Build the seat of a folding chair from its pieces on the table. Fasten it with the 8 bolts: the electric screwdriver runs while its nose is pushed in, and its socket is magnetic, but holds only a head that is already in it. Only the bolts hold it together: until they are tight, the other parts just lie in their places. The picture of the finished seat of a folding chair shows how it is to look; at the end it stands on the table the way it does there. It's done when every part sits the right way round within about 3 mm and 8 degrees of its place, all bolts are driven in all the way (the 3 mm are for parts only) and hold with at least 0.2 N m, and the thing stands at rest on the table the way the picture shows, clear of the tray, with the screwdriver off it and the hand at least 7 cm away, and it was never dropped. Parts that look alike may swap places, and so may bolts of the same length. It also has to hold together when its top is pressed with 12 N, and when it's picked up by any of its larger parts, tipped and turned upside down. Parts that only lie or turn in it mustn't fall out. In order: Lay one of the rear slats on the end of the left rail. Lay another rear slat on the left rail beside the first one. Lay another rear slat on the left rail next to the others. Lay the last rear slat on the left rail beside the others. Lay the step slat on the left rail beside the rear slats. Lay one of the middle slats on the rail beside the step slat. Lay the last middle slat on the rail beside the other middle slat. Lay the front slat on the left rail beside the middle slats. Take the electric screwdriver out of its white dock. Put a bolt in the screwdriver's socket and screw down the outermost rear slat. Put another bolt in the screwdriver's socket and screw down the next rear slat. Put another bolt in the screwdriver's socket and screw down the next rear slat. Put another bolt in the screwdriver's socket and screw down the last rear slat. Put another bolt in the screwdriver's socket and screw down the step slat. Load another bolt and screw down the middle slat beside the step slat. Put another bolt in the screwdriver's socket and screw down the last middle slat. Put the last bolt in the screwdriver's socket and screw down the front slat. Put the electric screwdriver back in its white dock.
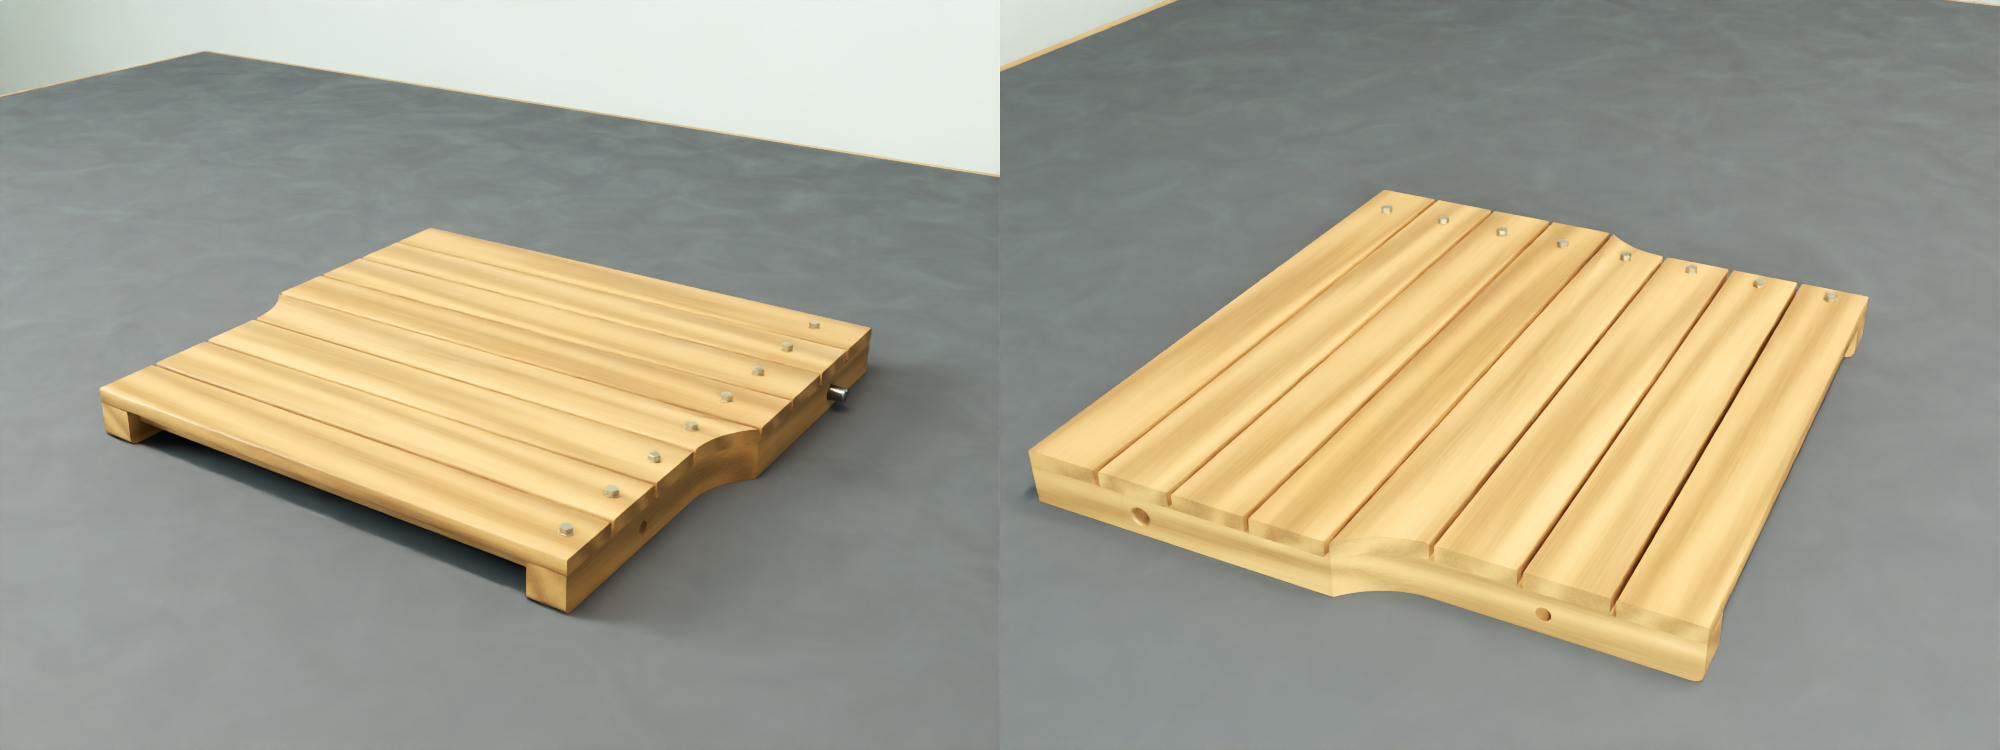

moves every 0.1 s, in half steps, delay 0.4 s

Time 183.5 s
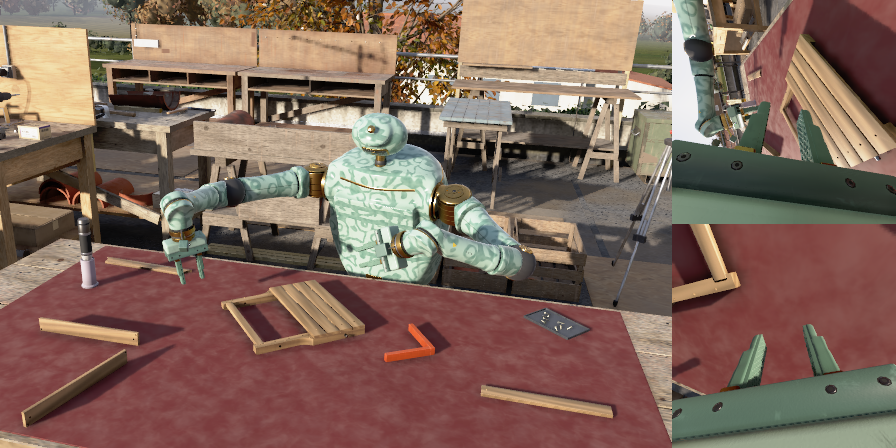C520 R401696657511599511410515460043e421648723 L520667646427550547529585456032e624665638

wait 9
R499498502500500500515
R494498509500498500500
R488500519497494501500
R473502534497488501500
R458504550497482501500
R447504563495476502500
R438504572494472504500
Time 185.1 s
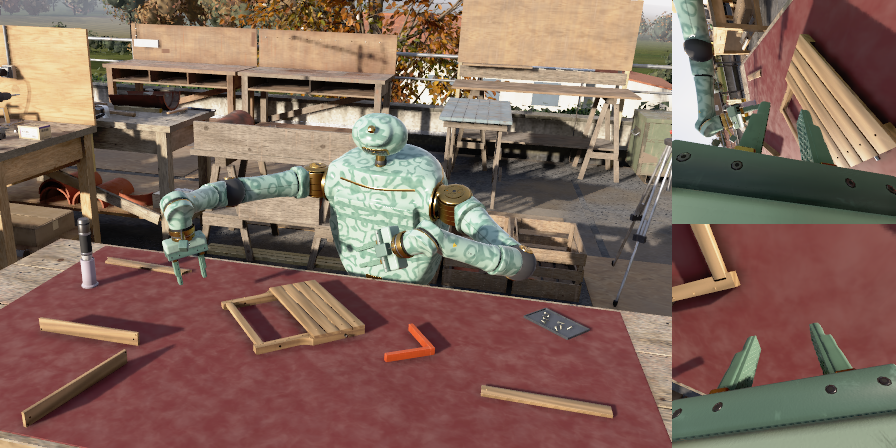C520 R400696658511599511410514458058e419648725 L520667646427550547529585456032e624665638

R434504577494472504500
R434504577494472504500
R435504580495472502500
R434504583497470503500
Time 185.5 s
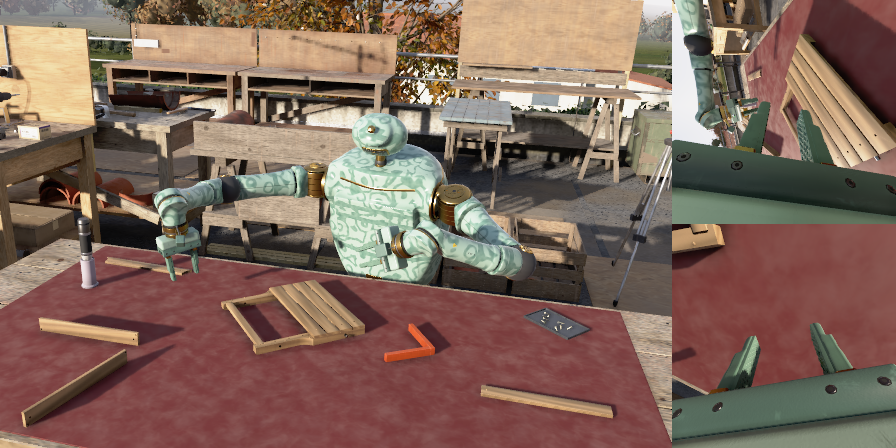C520 R389697671507599509419511442058e414648737 L520667646427550547529585456032e624665638

R434504583496470505500
R437504580496472505500
R435506580496472505500
R437506576496472505500
